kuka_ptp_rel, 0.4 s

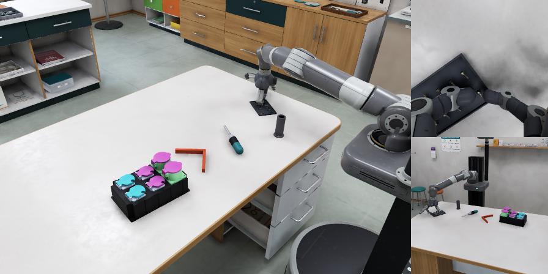R joints -11 74 -59 64 35 77 7, 744 -234 8, 4 -11 -99, 32 -94 12, 11, tips 0 -18 158, 30 124 158, 0 16 160, -30 124 157. Torso joints 678. Base. Camera -129 1197 915, 55 -61 -57, -74 -67 1

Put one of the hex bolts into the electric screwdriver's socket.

PTP_REL {A1 0.06, A2 0.00, A3 -0.01, A4 -0.13, A5 -0.06, A6 0.08, A7 0.03}
GRIP(0.0)
SET_thumb({thumb_x 0.0, thumb_y 4.7, thumb_z -0.3})
SET_middle({middle_x 0.0, middle_y -5.8, middle_z -0.3})
